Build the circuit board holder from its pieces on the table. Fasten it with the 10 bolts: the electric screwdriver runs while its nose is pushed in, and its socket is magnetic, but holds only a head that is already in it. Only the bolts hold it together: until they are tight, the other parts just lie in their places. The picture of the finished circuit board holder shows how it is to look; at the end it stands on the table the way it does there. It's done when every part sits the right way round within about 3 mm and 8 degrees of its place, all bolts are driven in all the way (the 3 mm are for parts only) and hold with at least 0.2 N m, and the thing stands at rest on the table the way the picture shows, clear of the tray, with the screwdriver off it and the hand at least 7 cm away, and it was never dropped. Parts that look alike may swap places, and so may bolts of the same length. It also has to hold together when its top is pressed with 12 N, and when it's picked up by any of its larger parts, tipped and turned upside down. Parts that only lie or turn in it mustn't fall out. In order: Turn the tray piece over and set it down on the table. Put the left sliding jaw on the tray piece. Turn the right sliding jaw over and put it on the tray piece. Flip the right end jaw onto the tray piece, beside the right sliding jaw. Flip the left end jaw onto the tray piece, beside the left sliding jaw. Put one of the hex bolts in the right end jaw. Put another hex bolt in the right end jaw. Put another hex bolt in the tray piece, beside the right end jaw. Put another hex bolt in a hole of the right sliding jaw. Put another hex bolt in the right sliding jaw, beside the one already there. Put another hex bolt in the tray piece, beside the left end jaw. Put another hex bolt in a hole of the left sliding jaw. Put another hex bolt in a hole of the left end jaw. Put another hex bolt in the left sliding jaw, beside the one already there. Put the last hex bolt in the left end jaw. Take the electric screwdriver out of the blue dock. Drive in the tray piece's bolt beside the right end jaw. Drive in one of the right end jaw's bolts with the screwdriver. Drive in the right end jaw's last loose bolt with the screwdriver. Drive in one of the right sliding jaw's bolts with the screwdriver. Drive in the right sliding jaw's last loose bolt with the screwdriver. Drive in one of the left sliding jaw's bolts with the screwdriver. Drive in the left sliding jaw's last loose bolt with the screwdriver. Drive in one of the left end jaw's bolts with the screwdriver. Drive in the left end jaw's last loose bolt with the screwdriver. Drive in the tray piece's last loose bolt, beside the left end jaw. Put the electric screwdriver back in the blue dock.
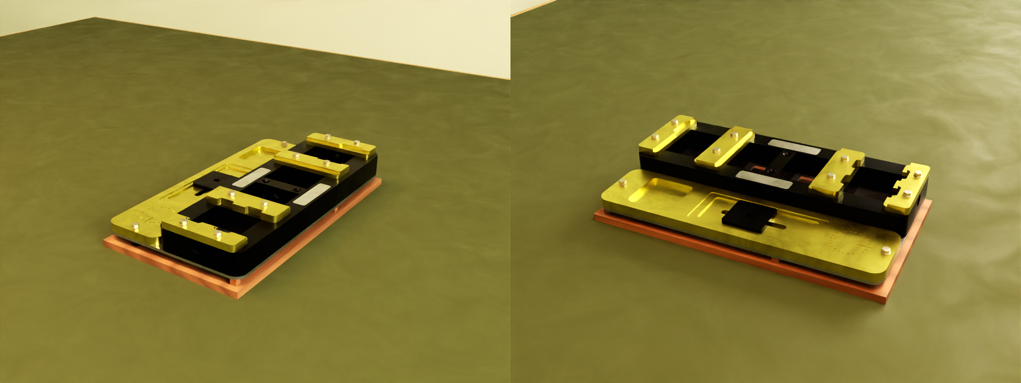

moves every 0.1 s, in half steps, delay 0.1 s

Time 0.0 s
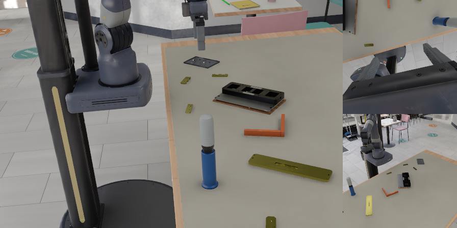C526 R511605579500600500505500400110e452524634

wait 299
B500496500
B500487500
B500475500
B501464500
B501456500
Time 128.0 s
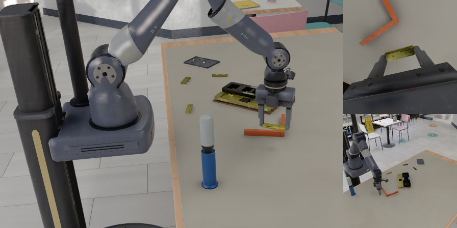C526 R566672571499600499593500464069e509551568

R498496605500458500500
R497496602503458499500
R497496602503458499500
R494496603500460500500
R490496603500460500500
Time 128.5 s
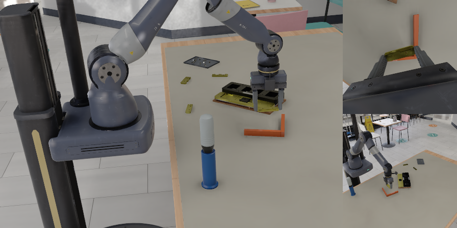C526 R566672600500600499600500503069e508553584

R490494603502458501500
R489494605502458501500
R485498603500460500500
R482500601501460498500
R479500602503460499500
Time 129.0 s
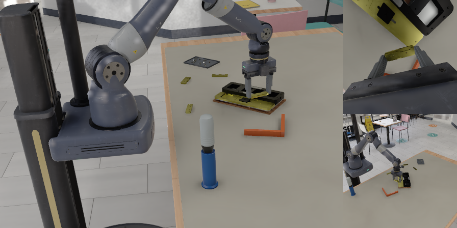C526 R562671629500600499591501542069e506557599

R479500602502460501500
R476502603502460501500
R473506601502460501500
R473510592501464498500
R477514576501470498500
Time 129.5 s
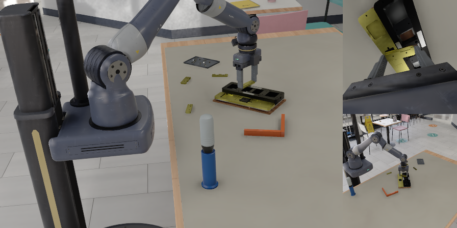C526 R556673657500600499569501572069e502565614

R481516555502478501500
R486516531502488501500
R494516512501494498500
R496516503
R497512501
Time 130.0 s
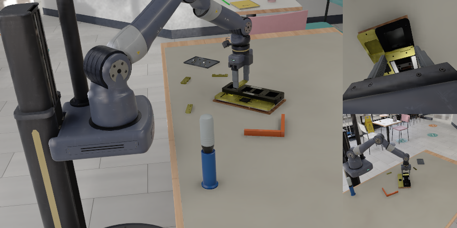C526 R553678666500600499560500580069e502570619

R498504499
hold
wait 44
R499498497
R498502495
R498506495
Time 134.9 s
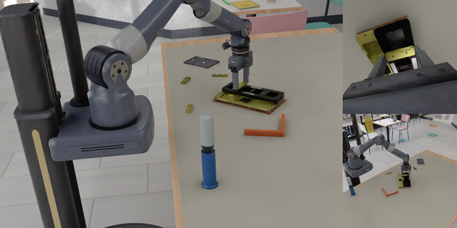C526 R553679665500600499560500580069e502570619

R498506495
R499502497
R499500497
R498500499
R498500499
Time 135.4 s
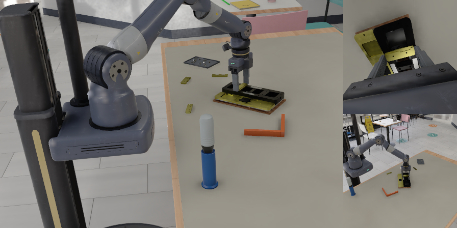C526 R553680665500600499560500580069e502571619

R498500499
R498500499
R498502499
hold
hold
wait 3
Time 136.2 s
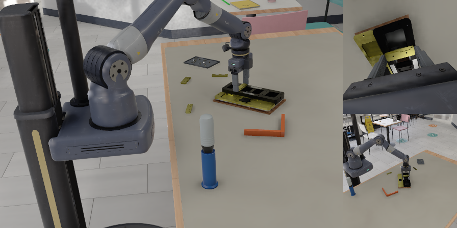C526 R553681665500600499560500580069e502571620

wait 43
R499502497500500500514
R499502497500500500509
hold
R498498499
hold
hold
hold
hold
hold
